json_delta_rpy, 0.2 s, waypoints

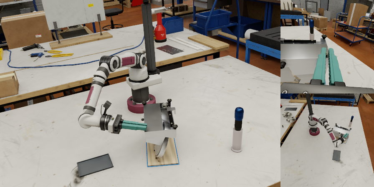R 488 -168 194, 52 85 -13, 85 -52 0, 6. Camera 1382 -471 818, -85 29 -45, 37 92 -10

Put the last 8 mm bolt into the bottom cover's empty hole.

{"arm": {"position": {"x": -0.1, "y": 0.0, "z": -1.9}, "grip": 0.00}}
